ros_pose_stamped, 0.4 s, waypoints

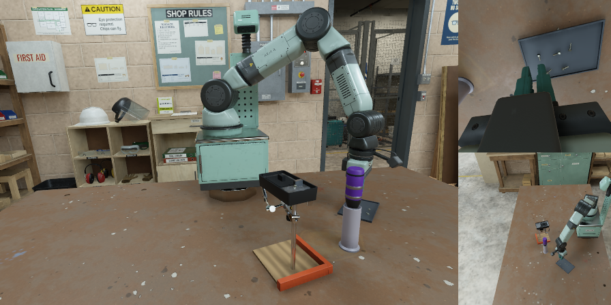R 256 359 67, -4 -1 -100, -70 71 2, 12. Camera 917 -73 391, -97 7 -24, 8 100 -4
pose: {position: {x: 0.2562, y: 0.3585, z: 0.0667}, orientation: {x: 0.381, y: -0.924, z: -0.004, w: 0.021}}
gripper: {position: 0.0116}

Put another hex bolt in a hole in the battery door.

pose: {position: {x: 0.2349, y: 0.3532, z: 0.0343}, orientation: {x: 0.419, y: -0.907, z: 0.022, w: 0.047}}
